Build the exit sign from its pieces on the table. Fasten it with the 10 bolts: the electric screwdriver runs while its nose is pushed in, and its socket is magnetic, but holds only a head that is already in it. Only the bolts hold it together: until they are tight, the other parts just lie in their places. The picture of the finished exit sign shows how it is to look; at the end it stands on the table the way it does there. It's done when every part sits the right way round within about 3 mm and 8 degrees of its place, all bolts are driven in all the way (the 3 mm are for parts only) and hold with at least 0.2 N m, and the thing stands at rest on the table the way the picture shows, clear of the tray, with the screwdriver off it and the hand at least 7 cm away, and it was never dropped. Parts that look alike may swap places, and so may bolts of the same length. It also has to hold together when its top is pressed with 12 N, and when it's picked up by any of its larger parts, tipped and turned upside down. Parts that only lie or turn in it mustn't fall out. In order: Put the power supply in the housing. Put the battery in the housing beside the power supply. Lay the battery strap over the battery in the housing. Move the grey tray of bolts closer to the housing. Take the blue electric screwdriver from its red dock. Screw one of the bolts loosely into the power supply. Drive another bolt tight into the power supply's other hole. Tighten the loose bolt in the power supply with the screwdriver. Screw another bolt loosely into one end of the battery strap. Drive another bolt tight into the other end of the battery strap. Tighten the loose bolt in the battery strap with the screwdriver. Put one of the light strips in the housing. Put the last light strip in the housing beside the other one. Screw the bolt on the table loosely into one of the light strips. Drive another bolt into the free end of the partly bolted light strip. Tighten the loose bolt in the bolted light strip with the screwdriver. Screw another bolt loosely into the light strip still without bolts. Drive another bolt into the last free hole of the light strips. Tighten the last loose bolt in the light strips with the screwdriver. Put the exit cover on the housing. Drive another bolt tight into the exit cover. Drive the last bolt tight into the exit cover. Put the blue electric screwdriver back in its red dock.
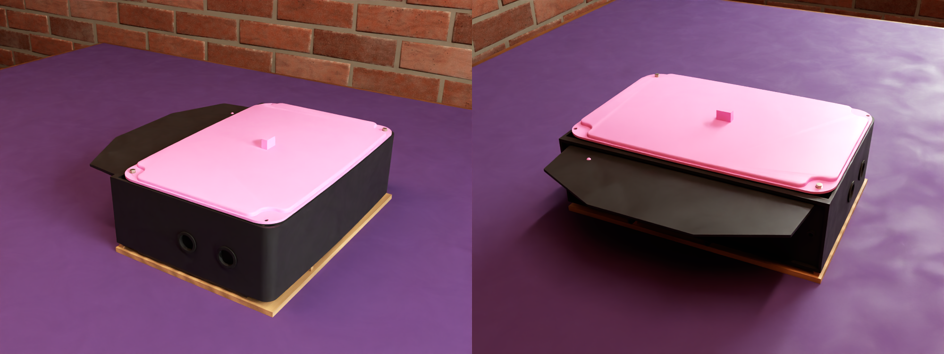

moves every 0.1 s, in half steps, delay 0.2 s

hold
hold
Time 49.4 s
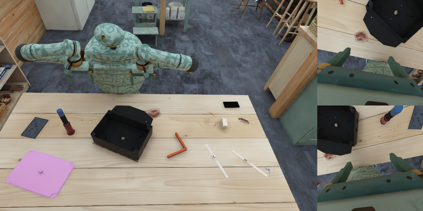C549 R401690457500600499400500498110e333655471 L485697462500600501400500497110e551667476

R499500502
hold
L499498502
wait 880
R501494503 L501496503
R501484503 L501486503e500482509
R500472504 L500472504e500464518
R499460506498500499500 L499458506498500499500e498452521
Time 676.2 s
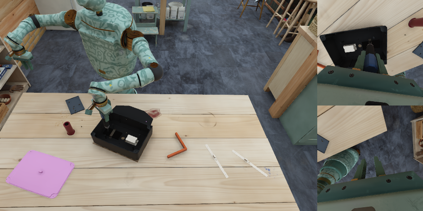C549 R288722521500600499401500516024e288673592 L435718414499600500427500569027e500659448

hold
hold
hold
hold
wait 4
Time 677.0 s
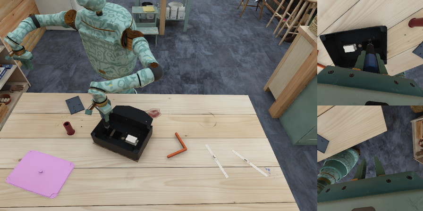C549 R288722521500600499401500516024e288673592 L435718414499600500427500569027e500659448

hold
hold
hold
hold
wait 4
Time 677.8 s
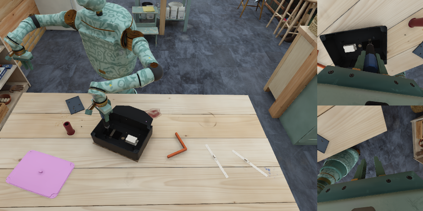C549 R288722521500600499401500516024e288673592 L435718414499600500427500569027e500659448

hold
hold
hold
hold
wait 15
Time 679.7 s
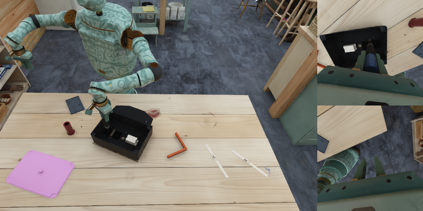C549 R288722521500600499401500516024e288673592 L435718414499600500427500569027e500659448

hold
hold
hold
hold
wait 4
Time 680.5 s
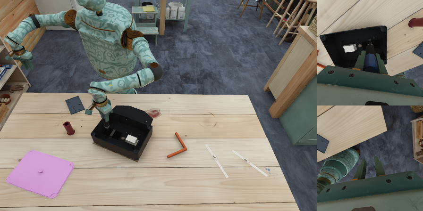C549 R288722521500600499401500516024e288673592 L435718414499600500427500569027e500659448

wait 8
L505500498
L514506494
L517512493
L511516496
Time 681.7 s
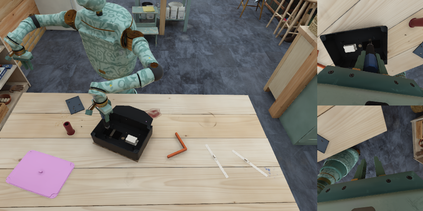C549 R288722521500600499401500516024e288673592 L437720413499600500427500569027e501660448

L505518498
L503520499
L500516500
L497510501
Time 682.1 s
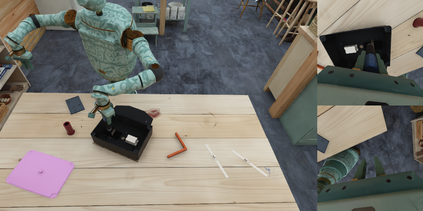C549 R288722521500600499401500516024e288673592 L438725412500600500427500569027e502662448

L497504501
L496500503
L496498503
L496498503
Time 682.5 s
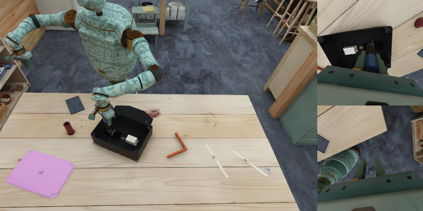C549 R288722521500600499401500516024e288673592 L437726412499600500427500569027e501663448

L496496503
hold
L501492503
L502488501
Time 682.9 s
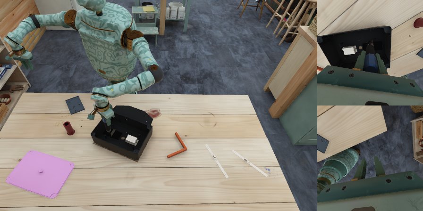C549 R288722521500600499401500516024e288673592 L437726413500600500427500569027e500663448

L499480502
L496470505
L492468507
L492476507
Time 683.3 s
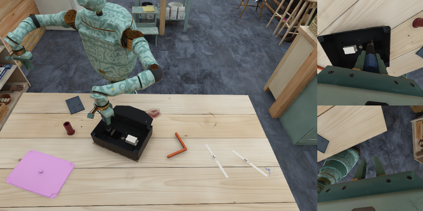C549 R288722521500600499401500516024e288673592 L436721413499600500427500569027e500661448

L496484505
hold
hold
hold
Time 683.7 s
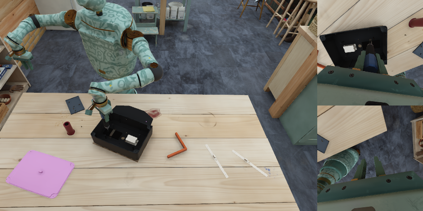C549 R288722521500600499401500516024e288673592 L435719414499600500427500569027e500659448

hold
hold
hold
hold
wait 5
